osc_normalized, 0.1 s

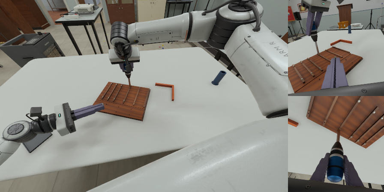R 631 -100 160, 53 -10 -84, 19 98 0, 37. L 457 81 102, 25 -94 -24, -96 -27 3, 2. Base. Head -20 50. Camera 142 -26 492, 60 -22 -77, -34 -94 0

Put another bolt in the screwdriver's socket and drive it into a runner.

[-0.002, 0.001, -0.004, 0.000, 0.000, 0.000, 0.57, 0.001, -0.044, 0.012, -0.039, -0.035, -0.002, 1.00, 0.000, 0.000, 0.000, 0.000, 0.000]
